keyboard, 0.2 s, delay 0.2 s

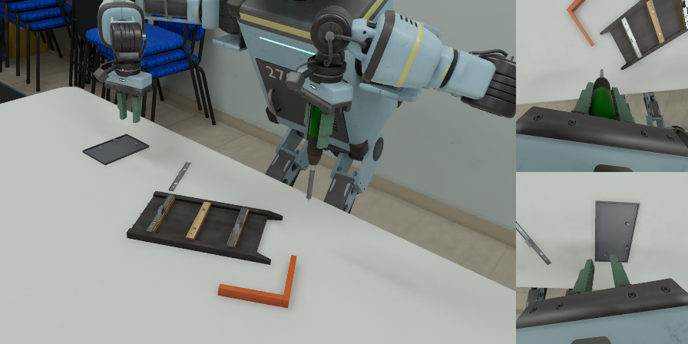R -288 599 1284, 0 100 0, -92 0 39, 30. L 148 448 924, 0 100 0, -53 0 85, 31. Base. Camera 1461, 4 50 87, 100 -8 0

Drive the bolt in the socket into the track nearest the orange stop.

R> x1 L> x31 B 1 -4 0.0
